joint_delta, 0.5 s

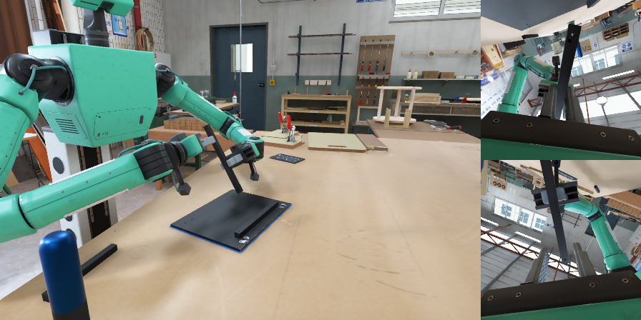R joints 30 41 -45 119 -59 38 -94, 464 -12 209, 1 100 0, -87 1 -50, 40. L joints 37 47 -59 107 145 -39 -121, 505 49 137, 1 -100 -1, 86 0 50, 14. Torso joints 580. Base. Camera 913 -687 391, -43 86 -28, 90 44 0

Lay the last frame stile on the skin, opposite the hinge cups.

R512443465452470495489494 L500500500500500500499486 B500500500
